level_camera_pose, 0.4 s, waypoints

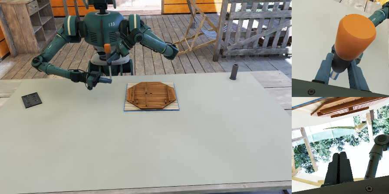R -227 662 1174, 99 10 -13, 13 1 99, 2. L -216 521 1173, -78 60 -17, -21 0 98, 29. Base. Camera 793, -1 55 83, 100 1 0
R443666544599510487513501599002 L446630543422560483479500598029 B500500500

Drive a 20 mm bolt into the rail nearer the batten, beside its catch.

R443664544599510487513500599003 L446631543422560483479500598000
